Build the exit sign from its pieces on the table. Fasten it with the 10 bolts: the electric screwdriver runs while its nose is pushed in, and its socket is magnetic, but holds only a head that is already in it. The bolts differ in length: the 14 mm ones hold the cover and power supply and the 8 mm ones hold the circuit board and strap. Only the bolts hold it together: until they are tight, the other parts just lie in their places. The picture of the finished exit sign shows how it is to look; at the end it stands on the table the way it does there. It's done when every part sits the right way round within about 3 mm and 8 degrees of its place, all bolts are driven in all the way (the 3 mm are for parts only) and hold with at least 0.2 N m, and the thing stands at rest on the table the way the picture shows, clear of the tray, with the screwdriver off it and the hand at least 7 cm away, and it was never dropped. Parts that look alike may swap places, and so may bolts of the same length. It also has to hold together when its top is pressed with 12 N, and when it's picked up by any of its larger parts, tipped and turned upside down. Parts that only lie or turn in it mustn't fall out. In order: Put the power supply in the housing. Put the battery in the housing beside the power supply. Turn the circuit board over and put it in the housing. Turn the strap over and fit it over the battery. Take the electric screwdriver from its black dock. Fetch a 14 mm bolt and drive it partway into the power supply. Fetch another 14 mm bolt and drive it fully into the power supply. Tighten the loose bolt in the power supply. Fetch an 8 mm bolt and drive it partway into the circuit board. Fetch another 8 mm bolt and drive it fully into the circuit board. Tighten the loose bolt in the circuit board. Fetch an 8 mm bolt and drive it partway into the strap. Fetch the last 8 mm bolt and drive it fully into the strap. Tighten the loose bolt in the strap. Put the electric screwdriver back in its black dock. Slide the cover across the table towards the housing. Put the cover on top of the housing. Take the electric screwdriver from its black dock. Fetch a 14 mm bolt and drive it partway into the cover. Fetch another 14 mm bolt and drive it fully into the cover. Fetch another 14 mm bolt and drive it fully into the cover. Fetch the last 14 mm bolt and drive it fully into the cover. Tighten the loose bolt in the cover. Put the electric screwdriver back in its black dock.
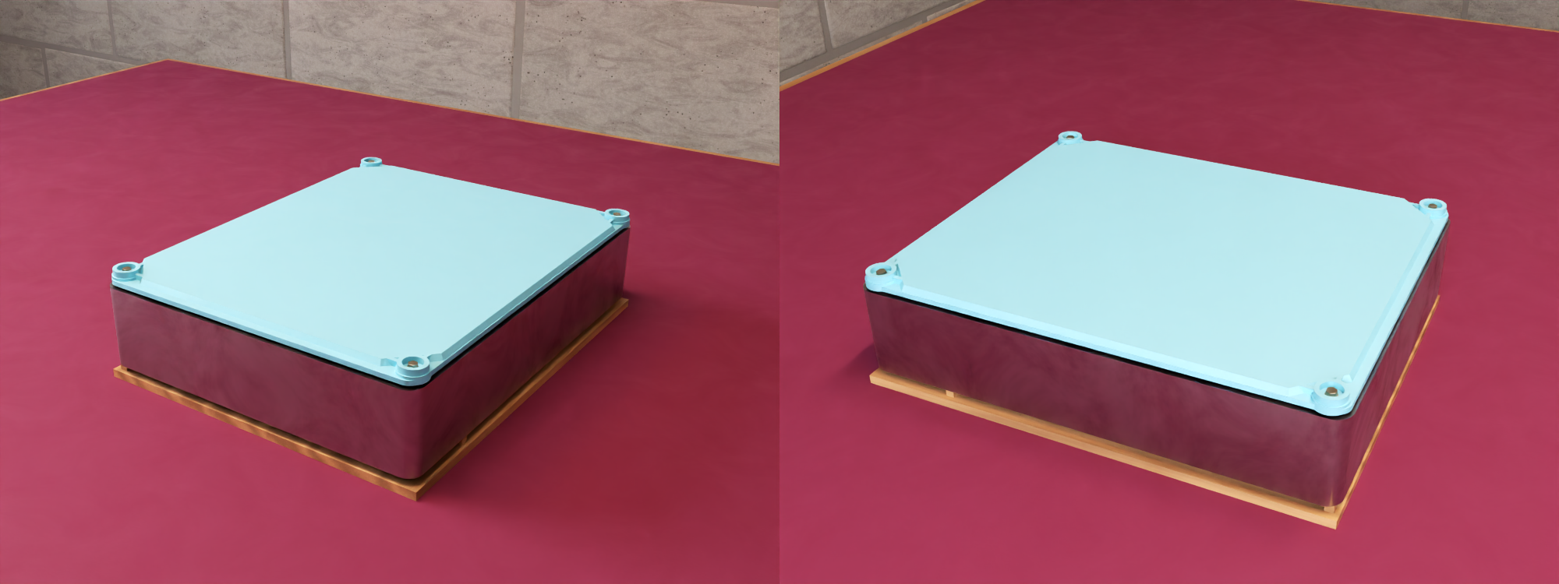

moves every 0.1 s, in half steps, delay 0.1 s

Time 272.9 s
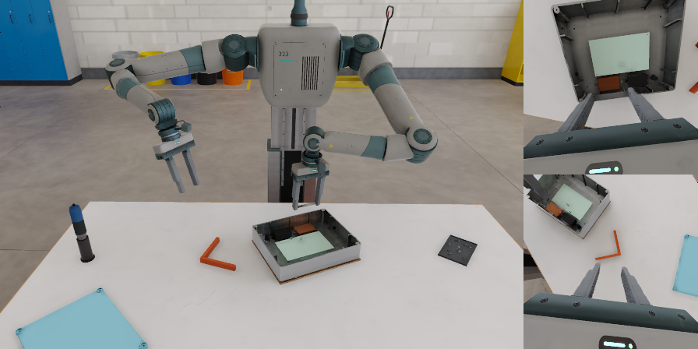C527 R436663539523596485434504425050e370585616 L540694558497600503408498461082e628628548

R431504536526510537500 L504522507
R458502526517506525500 L504514504
R479500516511504514500 L503506503
R490498510506502508500 L501504501
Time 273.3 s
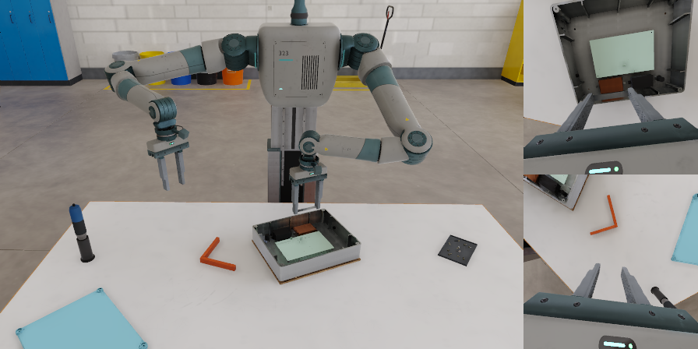C527 R424664544502600498429500430050e371586613 L540698559500600500407500462082e625629548

hold
hold
hold
hold
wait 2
